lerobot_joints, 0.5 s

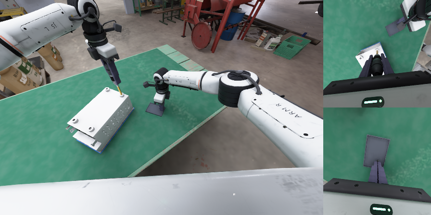R joints 76 0 -105 47 -90 70 -21, 550 -27 15, -1 0 -100, 93 -36 0, 2. L joints 92 29 -84 70 -91 97 -3, 570 198 249, 0 0 -100, -68 -73 0, 30. Torso joints 393. Base. Camera 143 -4 592, 58 -3 -81, -5 -100 0
{"right_j1.pos": 76.1, "right_j2.pos": 0.1, "right_j3.pos": -105.1, "right_j4.pos": 46.7, "right_j5.pos": -90.3, "right_j6.pos": 69.9, "right_j7.pos": -20.7, "right_grip.pos": 1, "left_j1.pos": 91.9, "left_j2.pos": 29.4, "left_j3.pos": -83.6, "left_j4.pos": 69.7, "left_j5.pos": -90.9, "left_j6.pos": 97.2, "left_j7.pos": -2.6, "left_grip.pos": 23, "t1.pos": 393.2, "forward.pos": 0.0, "left.pos": 0.0, "turn_left.pos": 0.0}

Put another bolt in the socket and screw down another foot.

{"right_j1.pos": 76.6, "right_j2.pos": 0.4, "right_j3.pos": -104.9, "right_j4.pos": 47.3, "right_j5.pos": -90.2, "right_j6.pos": 70.3, "right_j7.pos": -20.4, "right_grip.pos": 0, "left_j1.pos": 90.9, "left_j2.pos": 29.2, "left_j3.pos": -80.9, "left_j4.pos": 69.6, "left_j5.pos": -92.5, "left_j6.pos": 98.9, "left_j7.pos": -2.7, "left_grip.pos": 0, "t1.pos": 388.6, "forward.pos": 0.0, "left.pos": 0.1, "turn_left.pos": 0.0}
